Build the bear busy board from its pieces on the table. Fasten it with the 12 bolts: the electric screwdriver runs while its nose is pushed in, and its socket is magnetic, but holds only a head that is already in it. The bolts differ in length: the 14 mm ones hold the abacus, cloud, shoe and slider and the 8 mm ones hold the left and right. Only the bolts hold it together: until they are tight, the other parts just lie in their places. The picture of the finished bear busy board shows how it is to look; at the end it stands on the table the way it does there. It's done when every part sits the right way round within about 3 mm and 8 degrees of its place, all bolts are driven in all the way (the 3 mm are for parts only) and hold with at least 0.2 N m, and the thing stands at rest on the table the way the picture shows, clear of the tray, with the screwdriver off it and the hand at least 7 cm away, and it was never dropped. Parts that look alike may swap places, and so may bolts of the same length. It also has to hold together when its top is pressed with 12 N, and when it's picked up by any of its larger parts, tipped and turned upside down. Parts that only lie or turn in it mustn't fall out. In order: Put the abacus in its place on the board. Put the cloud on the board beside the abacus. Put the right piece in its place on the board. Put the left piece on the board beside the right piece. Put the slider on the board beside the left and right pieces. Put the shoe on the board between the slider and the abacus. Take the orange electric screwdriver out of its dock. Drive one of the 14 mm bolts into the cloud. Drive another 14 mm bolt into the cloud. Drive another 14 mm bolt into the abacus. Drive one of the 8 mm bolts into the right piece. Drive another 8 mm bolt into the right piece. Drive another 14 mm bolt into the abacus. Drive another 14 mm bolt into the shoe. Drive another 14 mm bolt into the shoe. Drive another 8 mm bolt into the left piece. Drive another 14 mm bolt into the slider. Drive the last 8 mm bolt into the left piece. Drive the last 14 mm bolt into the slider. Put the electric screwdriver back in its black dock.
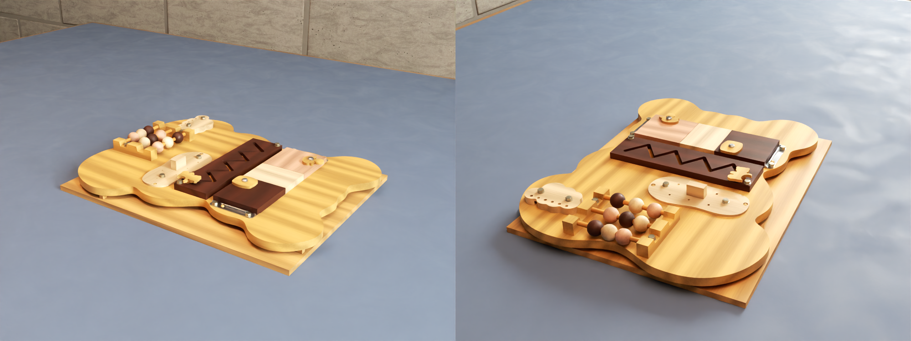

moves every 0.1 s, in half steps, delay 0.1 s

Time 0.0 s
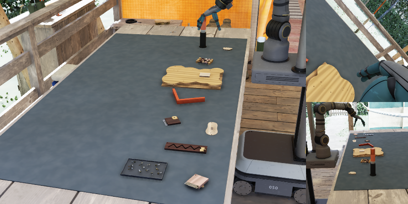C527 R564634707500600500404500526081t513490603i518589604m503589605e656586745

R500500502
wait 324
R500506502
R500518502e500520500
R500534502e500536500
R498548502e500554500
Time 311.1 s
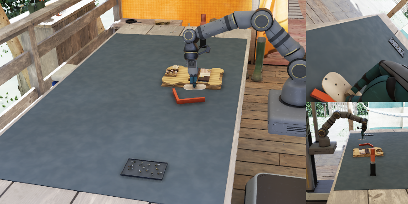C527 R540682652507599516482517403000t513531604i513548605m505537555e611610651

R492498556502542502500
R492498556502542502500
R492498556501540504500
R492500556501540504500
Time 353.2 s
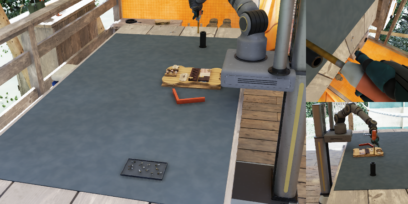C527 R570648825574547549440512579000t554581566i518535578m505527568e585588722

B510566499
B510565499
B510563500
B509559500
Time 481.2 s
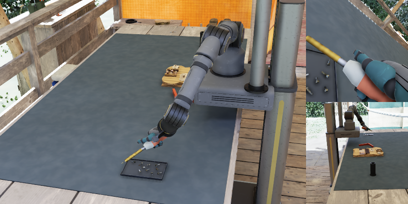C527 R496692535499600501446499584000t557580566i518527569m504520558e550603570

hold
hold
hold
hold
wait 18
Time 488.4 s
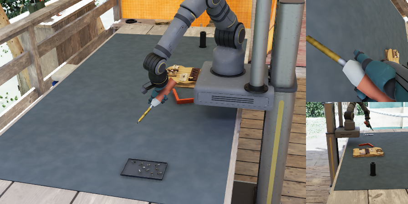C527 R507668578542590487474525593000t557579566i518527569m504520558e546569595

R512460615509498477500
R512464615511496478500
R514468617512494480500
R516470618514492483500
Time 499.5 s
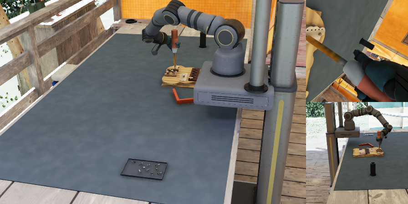C527 R533669740591539484513510599000t557579566i518527569m504520558e520603664

hold
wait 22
R500502500
R500506500
hold
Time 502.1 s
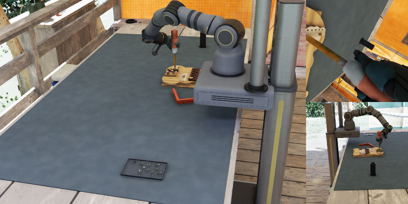C527 R533669740591538484513510599000t557579566i518527569m504520558e520603664

hold
R500502500
hold
hold
hold
R500502500
hold
hold
R500504500
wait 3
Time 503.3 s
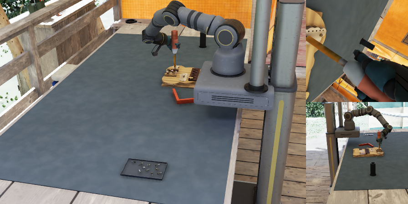C527 R534669740591539484513510599000t557579566i518526569m504520558e520604664

hold
hold
hold
R498504500
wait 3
R500504500
hold
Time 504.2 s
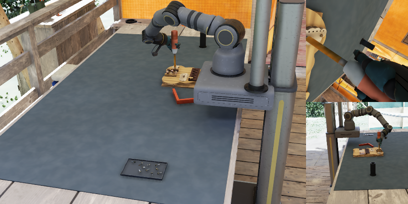C527 R533670740591539484513510599000t557579566i518526569m504520557e520604664

hold
hold
hold
hold
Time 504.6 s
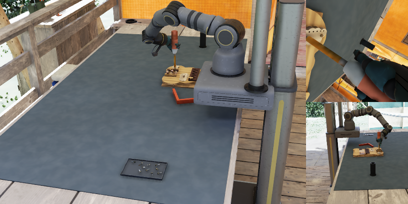C527 R534670740591539484513510599000t557579566i518526569m504520557e520604664

hold
R500504500
hold
hold
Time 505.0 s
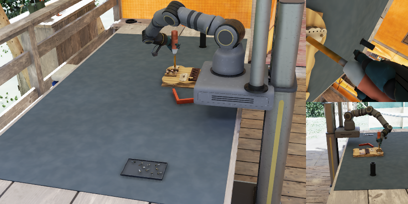C527 R534670740591539484513510599000t557579566i518526569m504520557e520604664

R498504500
hold
hold
R500504500
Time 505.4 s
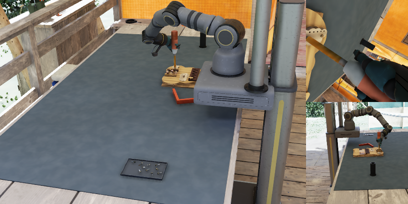C527 R533670740591539484513510599000t557579566i518526569m504520557e520604664

hold
hold
hold
R500504500
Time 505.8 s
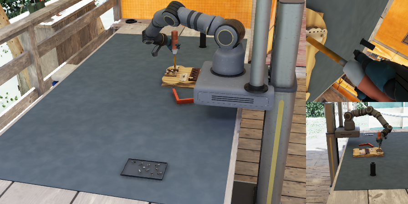C527 R534670740591539484513510599000t557579566i518526569m504520557e520604664

hold
hold
hold
R498504500
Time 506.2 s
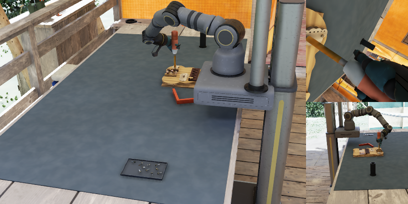C527 R534670740591539484513510599000t557579566i518526569m504520557e520604664

hold
hold
R500504500
hold
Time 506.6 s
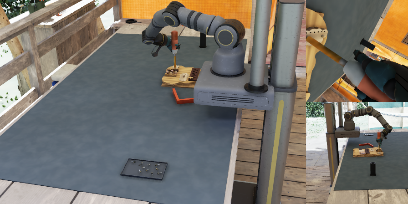C527 R533670740591539484513510599000t557579566i518526569m504520557e520604664

R500504500
hold
hold
R498504500
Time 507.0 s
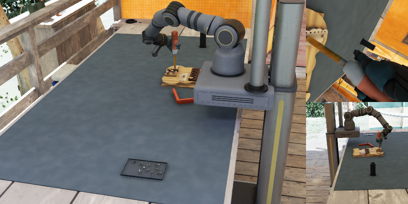C527 R534671740591539484513510599000t557579566i518526569m504520557e520604664

hold
hold
R500504500
hold
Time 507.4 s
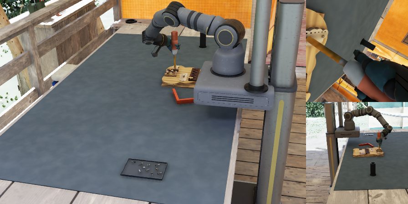C527 R533671740591539484513510599000t557579566i518526569m504520557e520604664

hold
hold
R498504500
hold
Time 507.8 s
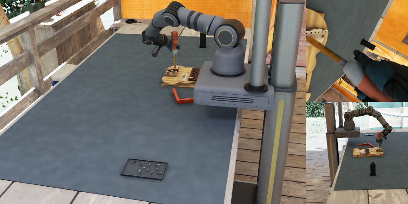C527 R534671740591539484513510599000t557579566i518526569m504520557e520604664

hold
R500504500
hold
hold
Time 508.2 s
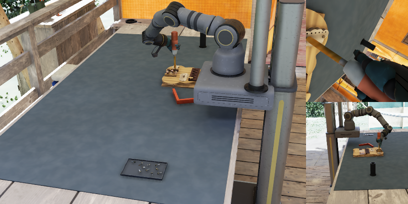C527 R534671740591539484513510599000t557579566i518526569m504520557e520605664

Ri500498491
hold
R500504500
hold
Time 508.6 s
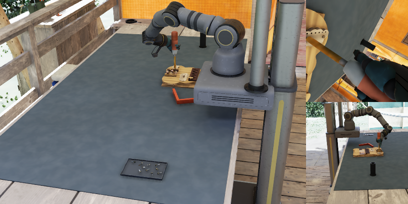C527 R534671740591539484513510599000t557579566i517527570m504520558e520605664

hold
hold
hold
hold
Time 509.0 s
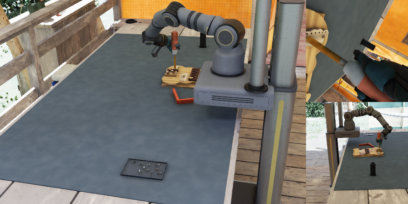C527 R534671740591539484513510599000t557579566i517527569m504520558e520605664

hold
hold
hold
hold
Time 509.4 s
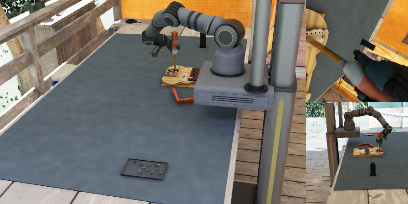C527 R534671740591539484513510599000t557579566i517527569m504520558e520605664

hold
hold
hold
R498500502498496498500
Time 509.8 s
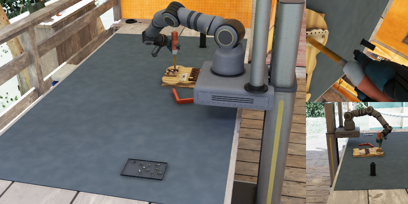C527 R534671740591539484513510599000t557579566i517527569m504520558e520605664

R500498502498494498500
R500494502
R500494500
R500492500
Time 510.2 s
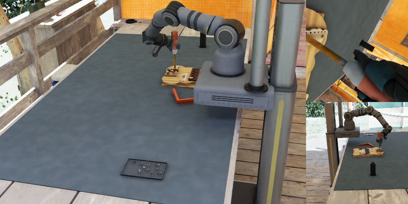C527 R534670740591539486511510599000t557579566i517527570m504520558e520604664

R500488500
R500484500
R500484498
R498488500
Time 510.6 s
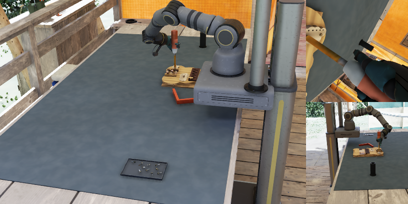C527 R534669740591538486511510599000t557579566i517527570m504520558e520603663

R498490500
hold
hold
hold
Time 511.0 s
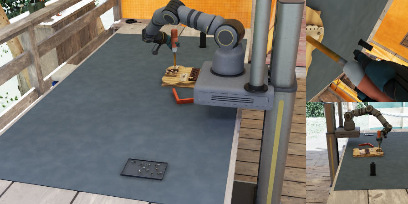C527 R533667740591538486511510599000t557579566i517527570m504520558e520602663

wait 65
R501494496
R499482475502506502500
R498470451501512504500
R495468419501520504500
R495474399501528504500
